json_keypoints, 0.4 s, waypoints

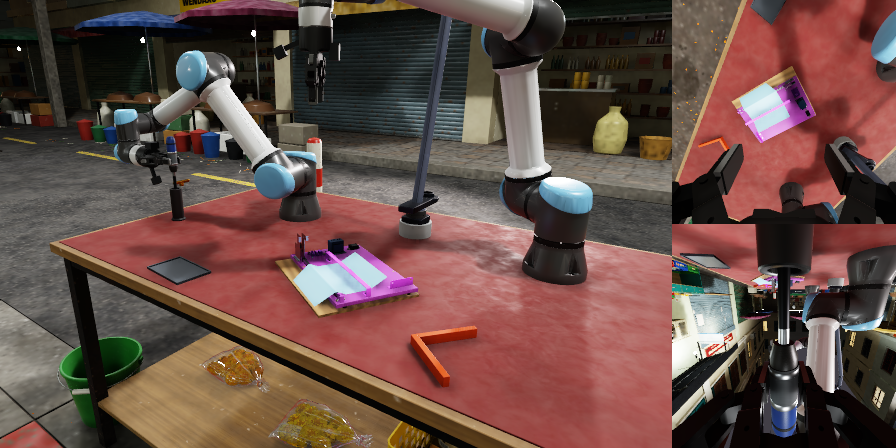R 339 -745 205, 1 100 0, -100 1 0, 29. L 398 -79 429, 1 -1 -100, -87 -50 -1, 85. Camera 1262 600 482, -77 -55 -31, -58 81 0
{"right": {"points": [337.9, -865.4, 204.3, 363.5, -745.6, 204.6, 314.5, -745.2, 204.4]}, "left": {"points": [396.1, -78.0, 548.6, 352.0, -105.3, 428.2, 443.3, -52.6, 429.0]}}

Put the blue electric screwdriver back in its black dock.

{"right": {"points": [336.7, -866.7, 169.5, 347.8, -746.8, 169.3, 327.7, -746.6, 169.2]}, "left": {"points": [395.9, -78.0, 548.6, 351.9, -105.2, 428.2, 443.2, -52.5, 429.0]}}
